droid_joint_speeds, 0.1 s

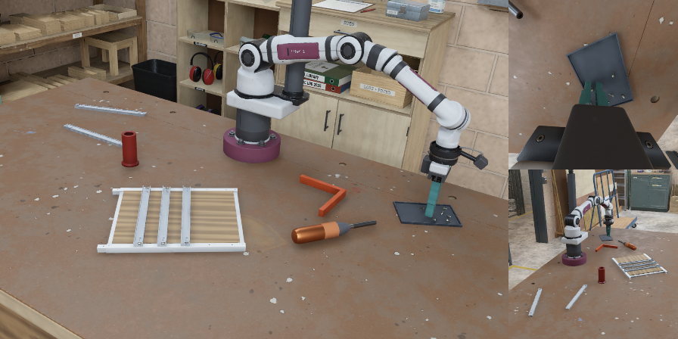R joints -83 69 48 -21 75 149, 63 550 28, 0 0 -100, -100 -5 0, 8. Camera 1260 739 690, -77 -44 -46, -52 85 6

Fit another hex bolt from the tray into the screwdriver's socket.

[0.00, 0.12, -0.12, 0.00, 0.01, 0.00, 0.89]
